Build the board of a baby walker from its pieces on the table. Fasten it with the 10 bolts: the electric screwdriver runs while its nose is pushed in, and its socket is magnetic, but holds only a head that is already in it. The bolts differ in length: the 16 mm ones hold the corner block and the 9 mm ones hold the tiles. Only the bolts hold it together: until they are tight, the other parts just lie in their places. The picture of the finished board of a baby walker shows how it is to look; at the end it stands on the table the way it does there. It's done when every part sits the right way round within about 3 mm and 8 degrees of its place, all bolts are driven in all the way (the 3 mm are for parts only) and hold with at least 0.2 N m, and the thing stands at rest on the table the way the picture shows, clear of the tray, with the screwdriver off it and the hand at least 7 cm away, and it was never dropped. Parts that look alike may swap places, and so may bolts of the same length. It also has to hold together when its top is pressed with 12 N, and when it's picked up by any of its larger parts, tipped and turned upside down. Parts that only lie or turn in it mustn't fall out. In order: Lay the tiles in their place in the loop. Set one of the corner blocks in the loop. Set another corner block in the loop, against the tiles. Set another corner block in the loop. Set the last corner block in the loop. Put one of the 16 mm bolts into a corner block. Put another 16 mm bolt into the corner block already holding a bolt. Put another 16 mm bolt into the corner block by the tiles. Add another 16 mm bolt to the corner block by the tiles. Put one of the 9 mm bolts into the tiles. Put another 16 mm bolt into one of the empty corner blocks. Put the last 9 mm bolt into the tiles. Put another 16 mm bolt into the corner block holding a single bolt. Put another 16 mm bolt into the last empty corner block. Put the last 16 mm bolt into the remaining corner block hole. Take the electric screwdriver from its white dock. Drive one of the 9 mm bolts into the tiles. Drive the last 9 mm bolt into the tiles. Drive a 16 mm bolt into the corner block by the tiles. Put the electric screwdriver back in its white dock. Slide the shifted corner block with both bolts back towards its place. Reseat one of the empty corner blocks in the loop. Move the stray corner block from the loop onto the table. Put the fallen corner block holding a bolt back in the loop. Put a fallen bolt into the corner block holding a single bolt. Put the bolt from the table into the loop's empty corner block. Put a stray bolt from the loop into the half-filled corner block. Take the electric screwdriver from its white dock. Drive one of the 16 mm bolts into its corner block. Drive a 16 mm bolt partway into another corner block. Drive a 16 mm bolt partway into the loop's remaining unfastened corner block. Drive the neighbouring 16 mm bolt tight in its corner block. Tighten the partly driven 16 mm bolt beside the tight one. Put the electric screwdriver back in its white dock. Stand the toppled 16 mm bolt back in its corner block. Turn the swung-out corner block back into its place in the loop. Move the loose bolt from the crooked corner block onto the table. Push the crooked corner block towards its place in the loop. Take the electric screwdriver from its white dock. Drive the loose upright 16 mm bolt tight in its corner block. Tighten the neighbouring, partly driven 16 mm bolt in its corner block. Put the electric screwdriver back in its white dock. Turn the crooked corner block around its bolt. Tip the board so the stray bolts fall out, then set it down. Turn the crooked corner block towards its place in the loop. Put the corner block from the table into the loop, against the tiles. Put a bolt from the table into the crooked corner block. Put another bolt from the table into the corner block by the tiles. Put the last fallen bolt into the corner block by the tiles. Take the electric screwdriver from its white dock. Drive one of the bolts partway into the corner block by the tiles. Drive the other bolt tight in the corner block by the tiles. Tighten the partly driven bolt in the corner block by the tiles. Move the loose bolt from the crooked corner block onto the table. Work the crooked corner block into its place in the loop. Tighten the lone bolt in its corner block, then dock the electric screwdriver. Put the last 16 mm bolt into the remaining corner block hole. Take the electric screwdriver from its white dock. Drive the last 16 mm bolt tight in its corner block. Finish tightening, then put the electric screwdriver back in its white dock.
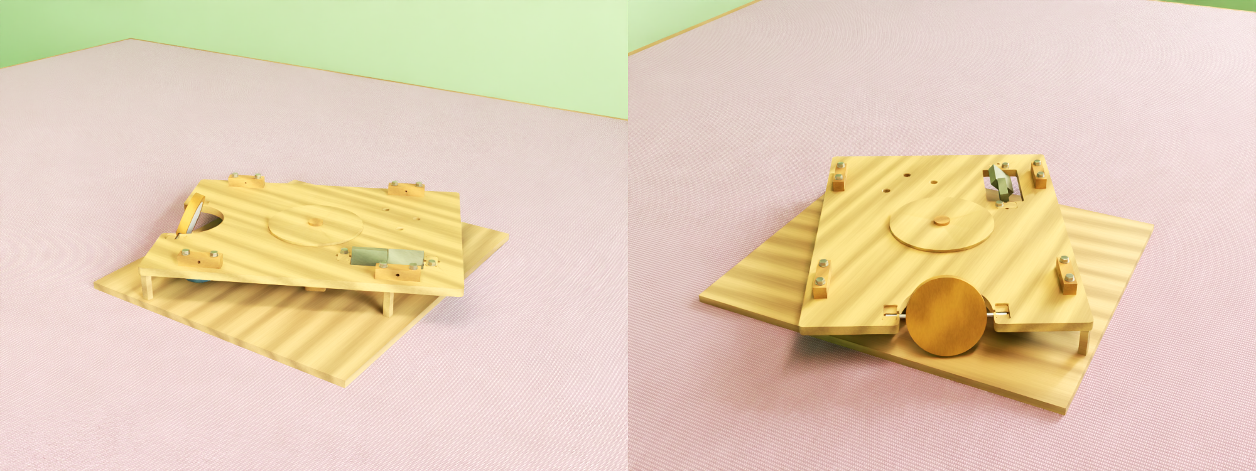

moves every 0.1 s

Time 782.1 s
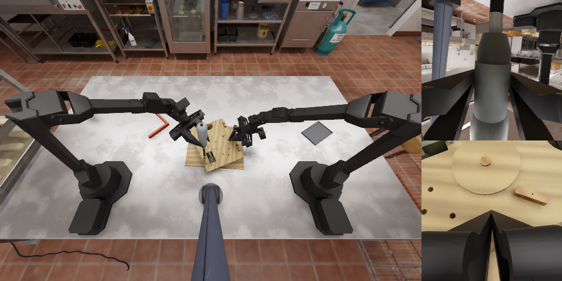C560 R521658335442582502495494600000 L496616307572519433568501573029 E500560

hold
hold
hold
hold
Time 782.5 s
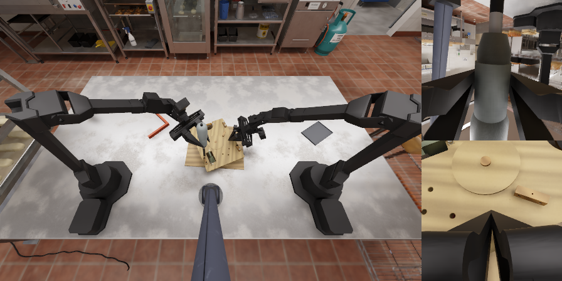C560 R521658335442582502495494600000 L496616307572519433568501573029 E500560

hold
hold
hold
hold
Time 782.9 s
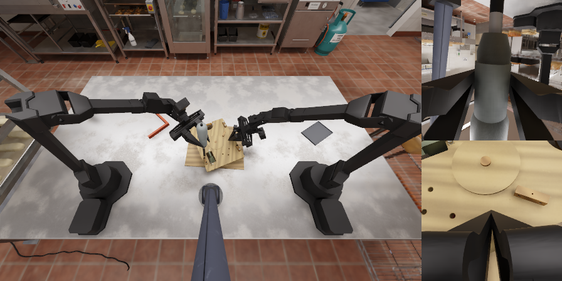C560 R521658335442582502495494600000 L496616307572519433568501573029 E500560

hold
hold
hold
hold
